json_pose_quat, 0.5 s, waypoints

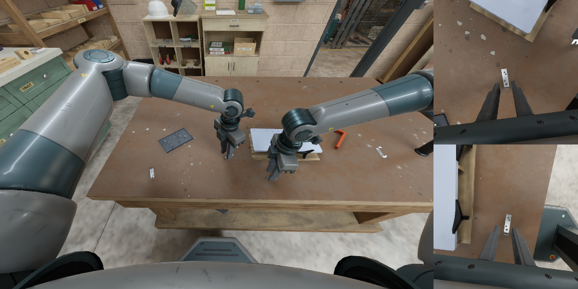R 420 -210 35, -1 0 -100, -100 2 1, 28. L 516 -36 35, 1 1 -100, -81 -59 -1, 28. Base. Camera 132 0 559, 64 1 -77, 2 -100 0
{"right": {"position": [0.420, -0.210, 0.035], "rotation": [0.003, 0.699, -0.715, -0.002], "gripper": 0.028}, "left": {"position": [0.516, -0.036, 0.035], "rotation": [0.005, -0.891, 0.455, -0.002], "gripper": 0.028}, "base": [0.000, 0.000, 0.000]}

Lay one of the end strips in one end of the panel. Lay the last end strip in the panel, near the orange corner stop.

{"right": {"position": [0.414, -0.208, 0.015], "rotation": [0.003, 0.702, -0.712, -0.003]}, "left": {"position": [0.514, -0.036, 0.017], "rotation": [0.005, -0.892, 0.451, -0.001]}}
